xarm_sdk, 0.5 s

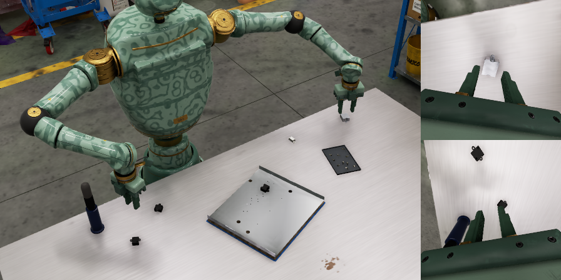R 429 -329 140, 0 1 -100, 93 36 0, 27. L 352 667 48, 0 0 -100, 39 92 0, 42. Base. Camera 1607 -652 1380, -68 36 -64, 51 86 -5
right.set_servo_cartesian([428.9, -329.2, 139.7, -180.0, -0.5, 110.8])
right.set_gripper_position(208)
left.set_servo_cartesian([351.9, 667.4, 48.1, -179.8, -0.2, 157.2])
left.set_gripper_position(322)
base.move(0.0, 0.0, 0.0)

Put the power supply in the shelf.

right.set_servo_cartesian([428.9, -329.6, 139.7, -180.0, -0.5, 110.8])
left.set_servo_cartesian([352.6, 666.6, 40.0, -180.0, -0.2, 156.8])
